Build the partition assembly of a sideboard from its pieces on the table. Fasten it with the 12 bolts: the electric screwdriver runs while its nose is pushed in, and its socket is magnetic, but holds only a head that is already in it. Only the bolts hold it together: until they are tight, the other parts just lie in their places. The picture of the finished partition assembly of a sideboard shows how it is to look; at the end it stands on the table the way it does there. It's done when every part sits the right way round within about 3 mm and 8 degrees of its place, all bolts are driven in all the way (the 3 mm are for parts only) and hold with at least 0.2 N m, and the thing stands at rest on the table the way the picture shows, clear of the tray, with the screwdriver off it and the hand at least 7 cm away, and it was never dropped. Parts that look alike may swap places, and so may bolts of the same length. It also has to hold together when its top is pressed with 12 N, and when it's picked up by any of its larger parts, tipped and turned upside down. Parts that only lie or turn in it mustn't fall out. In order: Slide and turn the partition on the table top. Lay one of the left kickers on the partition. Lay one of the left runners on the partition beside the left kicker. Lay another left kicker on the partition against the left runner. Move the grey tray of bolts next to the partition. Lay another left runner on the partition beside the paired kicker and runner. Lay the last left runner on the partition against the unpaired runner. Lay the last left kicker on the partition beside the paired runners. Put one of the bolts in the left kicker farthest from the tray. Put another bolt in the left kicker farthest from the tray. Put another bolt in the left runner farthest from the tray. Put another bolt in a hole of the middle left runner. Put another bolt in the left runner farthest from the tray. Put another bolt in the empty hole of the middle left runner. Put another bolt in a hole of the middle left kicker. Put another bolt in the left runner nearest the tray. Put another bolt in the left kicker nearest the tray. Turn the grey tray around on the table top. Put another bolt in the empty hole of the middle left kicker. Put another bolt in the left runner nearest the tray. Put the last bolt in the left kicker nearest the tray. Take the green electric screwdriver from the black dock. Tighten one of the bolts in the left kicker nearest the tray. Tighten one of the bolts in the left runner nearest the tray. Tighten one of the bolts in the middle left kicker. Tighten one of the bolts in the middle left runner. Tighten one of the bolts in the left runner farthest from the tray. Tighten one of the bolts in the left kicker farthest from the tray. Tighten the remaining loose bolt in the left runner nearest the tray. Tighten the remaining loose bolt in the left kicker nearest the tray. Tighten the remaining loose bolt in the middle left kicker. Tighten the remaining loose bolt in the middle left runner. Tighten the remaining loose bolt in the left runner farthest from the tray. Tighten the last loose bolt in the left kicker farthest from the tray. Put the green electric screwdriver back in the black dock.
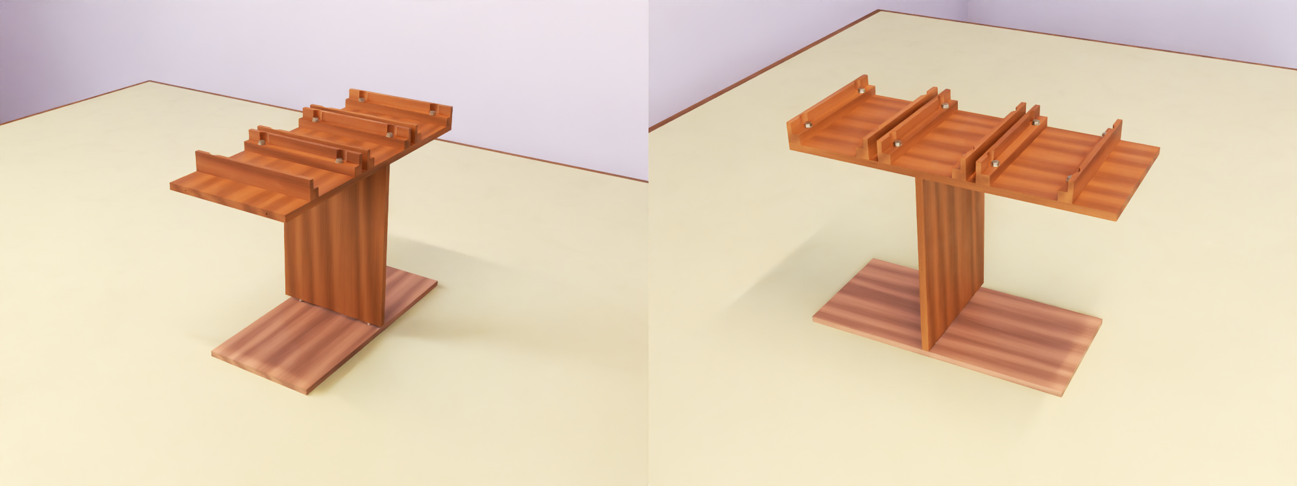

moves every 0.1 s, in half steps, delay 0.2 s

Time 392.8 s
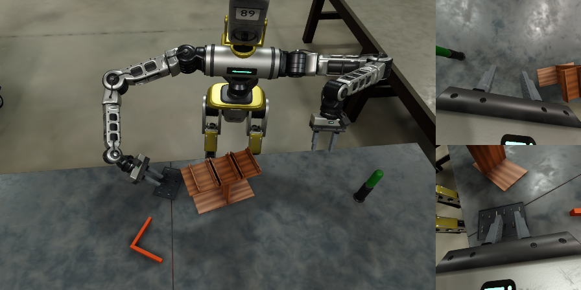C553 R450769409579560487482503402026e406697479 L599710406498591458400500505050e656670474

R499516498
R499506498
R499500498501500502500
hold
hold
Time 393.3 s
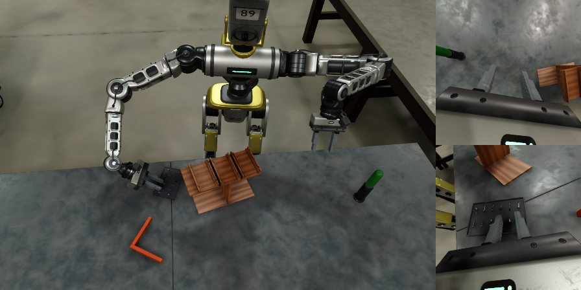C553 R449775409581557489487500401026e410703474 L599710406498591458400500505050e656670474

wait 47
R500500500500500500487
R500504500
R501508502
R501512502
R500514500500502500500
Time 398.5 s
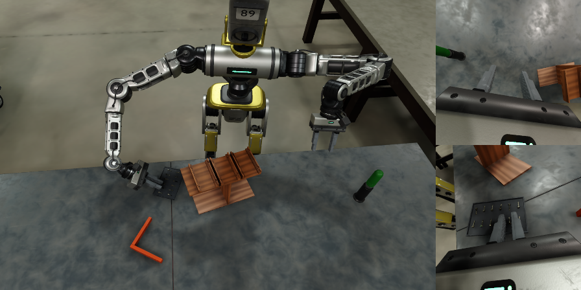C553 R449776409581557489487500401013e410703474 L599710406498591458400500505050e656670474

R499514498
R499512498
R500510500
R500508500
hold
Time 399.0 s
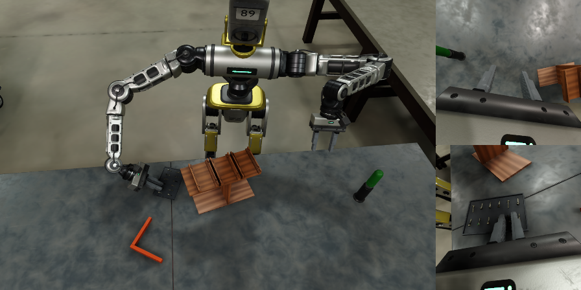C553 R449779409581557489486500401013e411705473 L599710406498591458400500505050e656670474

R500502500
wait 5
R501502502
hold
R501502502
R500502500500500500487
R500502500
hold
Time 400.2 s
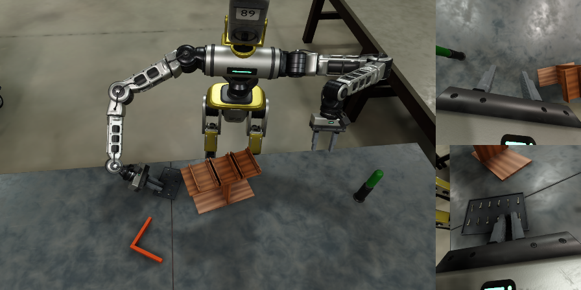C553 R450780409581557488486500401013e411706473 L599710406498591458400500505050e656670474

hold
hold
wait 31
R500496500
R498486501
R498462501505504502500
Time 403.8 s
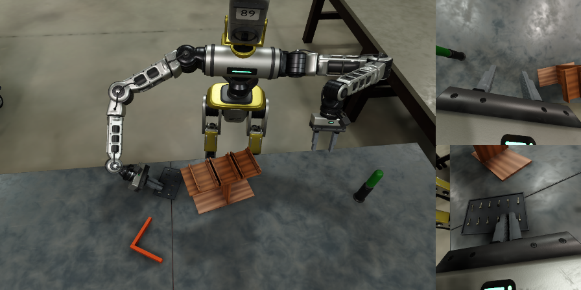C553 R450780409581557488486500401006e411706473 L599710406498591458400500505050e656670474

R500438500514508502500
R502420499523514502500
R499406498532520503500
R497398499539524504500
R497396499544526504500e490454516
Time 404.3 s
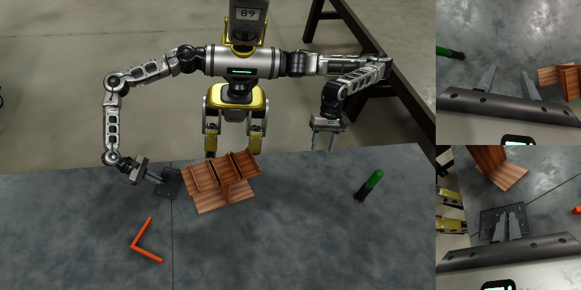C553 R449765409579560489477512403006e407698477 L599710406498591458400500505050e656670474

R498398501546530503500
R499402503545530506500
R500404504543530507500
R500402504543532507500
R509414505543532507500
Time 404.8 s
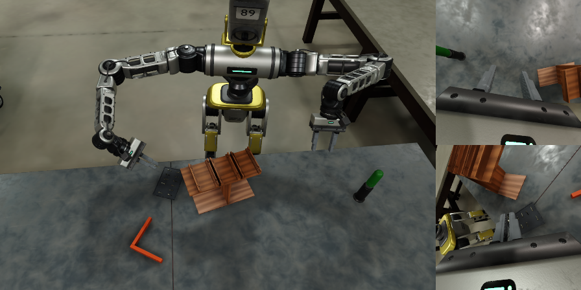C553 R449737409574567495453546425006e404687482 L599710406498591458400500505050e656669474

R525434502541532507500
R550458499539532508500
R572478493539534508500e512476470
R589492492539534508500
R598500492538536511500
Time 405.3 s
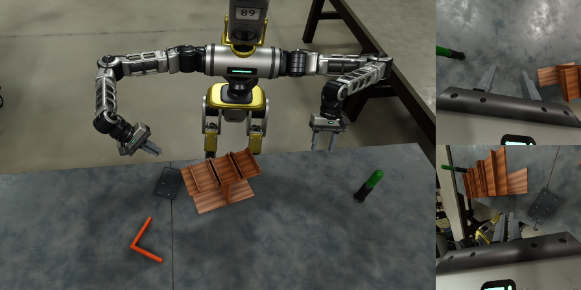C553 R456719409568574500431563465006e405681481 L599710406498591458400500505050e656669474

R599504496536536512500
R598502498536538512500
R600500497536538512500
R600496493535540513500e546462439
R600498493535540513500
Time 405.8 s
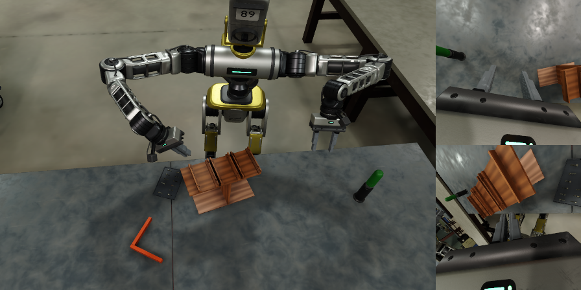C553 R483719408560580505421559513006e411675468 L599710406498591458400500505050e656670474

R599502494535540513500
R599504494533540513500
R600502493531540514500e582460444
R600500493531542514500
R600498491530542517500
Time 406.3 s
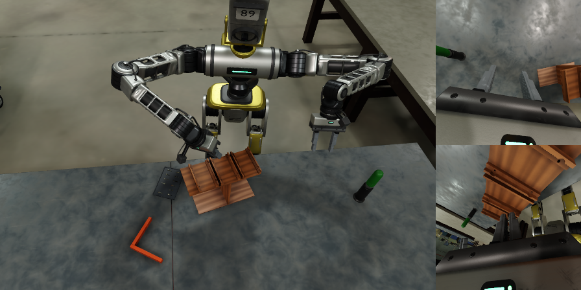C553 R511719406553584511428538558006e427666450 L599710406498591458400500505050e656670474

R597498490527540516500
R592504490527540516500
R575514491524536513500
R556524496518530511500
R534532497512520507500
